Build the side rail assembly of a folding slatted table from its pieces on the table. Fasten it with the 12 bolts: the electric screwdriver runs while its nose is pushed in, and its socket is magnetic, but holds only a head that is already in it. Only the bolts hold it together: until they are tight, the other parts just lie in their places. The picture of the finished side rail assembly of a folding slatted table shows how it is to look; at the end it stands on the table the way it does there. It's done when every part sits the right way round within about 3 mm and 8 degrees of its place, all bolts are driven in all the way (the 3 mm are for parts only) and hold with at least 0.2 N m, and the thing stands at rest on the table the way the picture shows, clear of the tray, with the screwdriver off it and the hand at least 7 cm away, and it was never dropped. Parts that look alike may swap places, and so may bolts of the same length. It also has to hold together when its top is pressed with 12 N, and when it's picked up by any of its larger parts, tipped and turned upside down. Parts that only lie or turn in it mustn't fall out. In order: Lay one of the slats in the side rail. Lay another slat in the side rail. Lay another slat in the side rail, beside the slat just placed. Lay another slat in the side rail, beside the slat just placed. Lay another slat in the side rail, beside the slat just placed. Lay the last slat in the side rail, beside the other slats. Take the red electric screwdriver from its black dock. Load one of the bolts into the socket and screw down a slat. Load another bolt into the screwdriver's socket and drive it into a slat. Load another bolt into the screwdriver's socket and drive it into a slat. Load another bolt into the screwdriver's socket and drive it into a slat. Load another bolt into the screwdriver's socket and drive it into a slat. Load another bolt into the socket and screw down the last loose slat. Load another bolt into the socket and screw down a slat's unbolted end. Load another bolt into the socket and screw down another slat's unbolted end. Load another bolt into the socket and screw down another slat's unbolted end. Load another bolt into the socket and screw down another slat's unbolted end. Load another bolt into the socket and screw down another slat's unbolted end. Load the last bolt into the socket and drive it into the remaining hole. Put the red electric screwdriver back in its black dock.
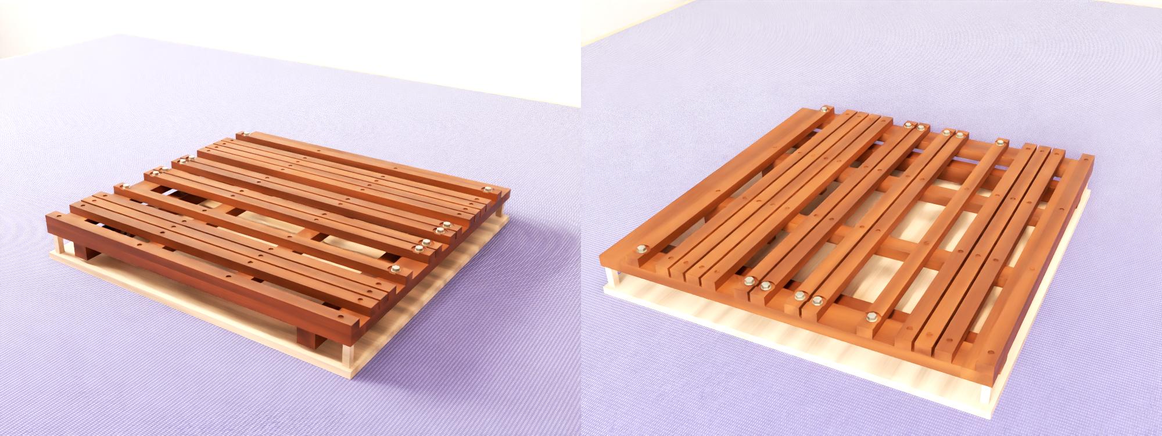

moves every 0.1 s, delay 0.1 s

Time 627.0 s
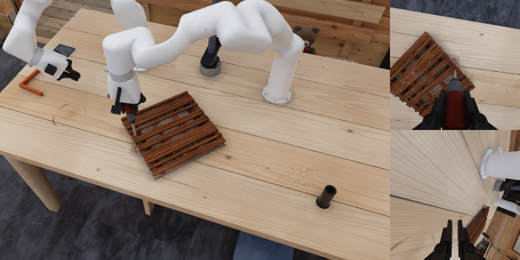C552 R370763529571571506568430520009e401654564 L442732452499600498402499519031e544671488

R473503527519524510500
R476505528518524510500
R478505529517526510500
R480506531516526510500
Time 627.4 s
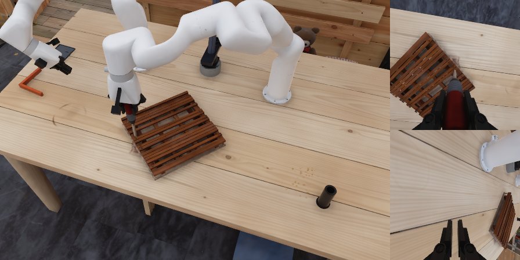C552 R358764541561579503577442474009e402653566 L442732452499600498402499519031e544671488

R481505531516526509500
R482505532515527509500
R485506533514528509500
R487507533513528508500
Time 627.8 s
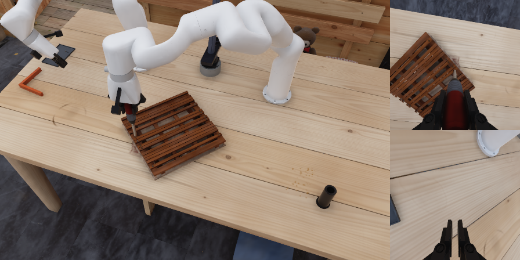C552 R350766555550586500564463433009e404651569 L442732452499600498402499519031e544671488

R489508534512529508500
R491509536511530508500
R491509537510530508500
R493509536509529508500
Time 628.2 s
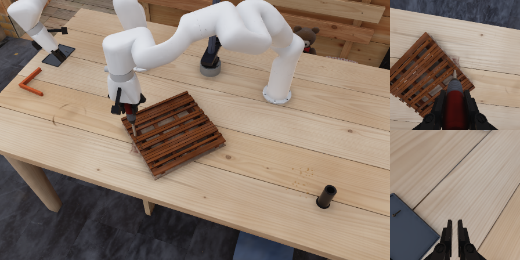C552 R345770570539592496531483406009e407650572 L442732452499600498402499519031e544671488

R496511537509530507500
R497512537507530507500
R499512535506528506500
R500509531505523505500e501500509
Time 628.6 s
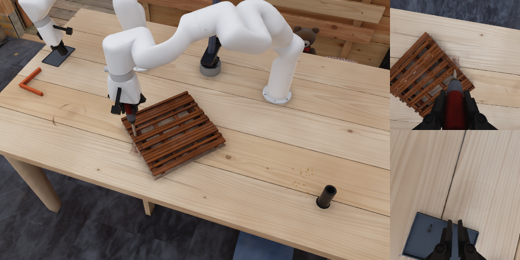C552 R342774585527596493488496401009e408650575 L442732452499600498402499519031e544671488

R500506523503517504500
R500504514502511502500
R500502506501505501500
hold
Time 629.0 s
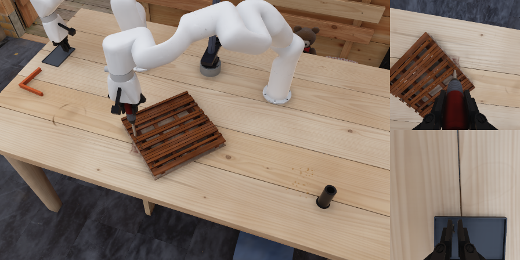C552 R342777596520598492461500408009e408650577 L442732452499600498402499519031e544671488

hold
hold
hold
hold
hold
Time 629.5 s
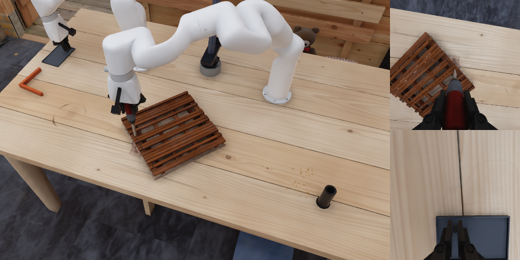C552 R342777596520598492460500408009e408650578 L442732452499600498402499519031e543671488

hold
hold
hold
hold
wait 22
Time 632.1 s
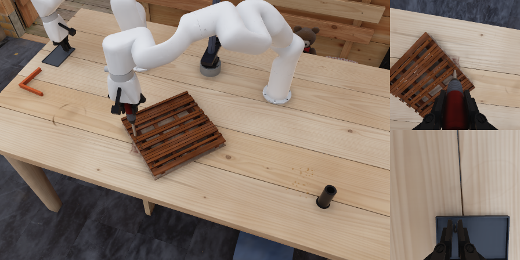C552 R342777596520598492461500408009e408650577 L442732452499600498402499519031e544671488

hold
hold
hold
hold
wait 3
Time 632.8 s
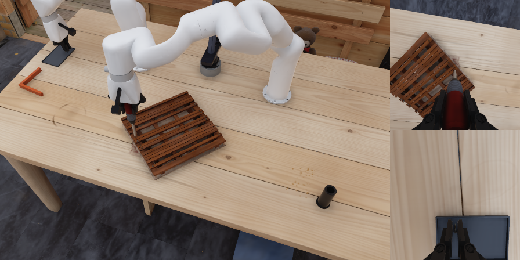C552 R342777596520598492461500408009e408650577 L442732452499600498402499519031e544671488

hold
hold
hold
hold
hold
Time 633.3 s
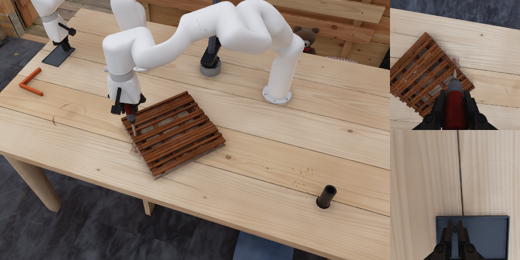C552 R342777596520598492461500408009e408650577 L442732452499600498402499519031e544671488

hold
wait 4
L500500500
R500503499500501501500 L500502500
R499505499 L500503501
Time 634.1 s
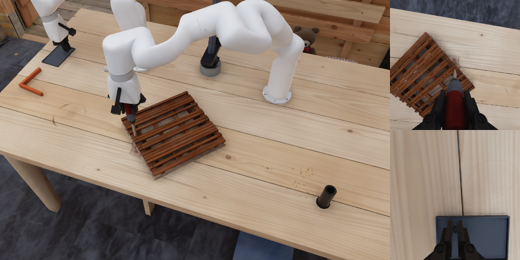C552 R342777596520598492461500408009e408650577 L442732452499600498402499519031e544671488

R500507499499502500500 L500504501
R499507500 L499504501
R500506500 L499503500
R500504500 L499503500
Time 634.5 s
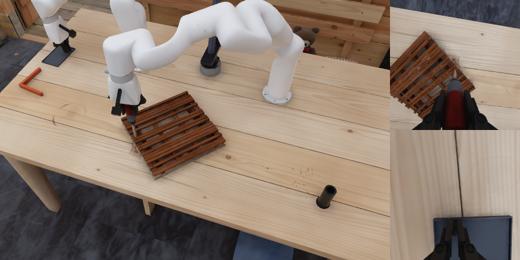C552 R342780596519598490458499409009e406651578 L442734452499600498402499519031e544671488

R500502500 L500502500
R500502500500500501491 L500502501
R500501500
R500501500500500500500 L500501500
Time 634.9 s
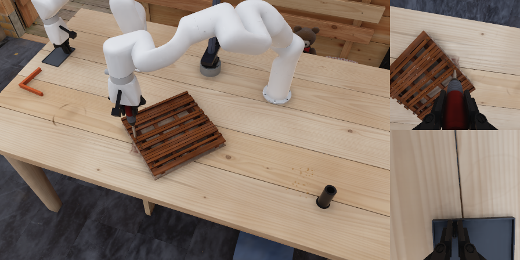C552 R342781596518598490458499409009e405651578 L442736453499600498402499519031e543672488

hold
hold
hold
hold
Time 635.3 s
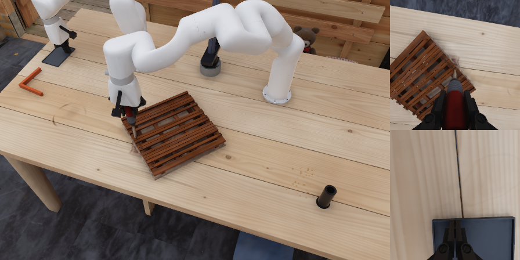C552 R342781596518598490458499409002e405651577 L442736453499600498402499519031e543672488

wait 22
L500500500
L500502500
L500504500
L500504499
